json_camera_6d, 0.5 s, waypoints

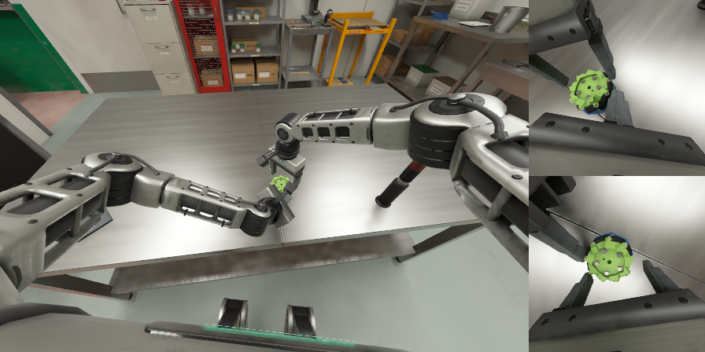R 68 9 615, 1 63 77, -70 -54 46, 88. L 76 73 583, 46 -12 88, 53 83 -16, 0. Base. Head 5 50. Camera 513, 0 -64 -77
{"right": {"position": [0.068, 0.009, 0.615], "rotation": [-0.711, 0.550, -0.438, -0.703, -0.543, 0.459], "gripper": 0.088}, "left": {"position": [0.076, 0.073, 0.583], "rotation": [0.714, -0.538, -0.448, 0.526, 0.834, -0.164], "gripper": 0.000}, "base": [0.000, 0.000, 0.000], "head": [0.088, 0.874]}

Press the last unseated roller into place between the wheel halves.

{"right": {"position": [0.059, 0.015, 0.613], "rotation": [-0.720, 0.528, -0.450, -0.694, -0.553, 0.461], "gripper": 0.088}, "left": {"position": [0.078, 0.073, 0.586], "rotation": [0.711, -0.539, -0.451, 0.523, 0.835, -0.172], "gripper": 0.000}, "base": [0.000, 0.000, 0.000], "head": [0.088, 0.873]}
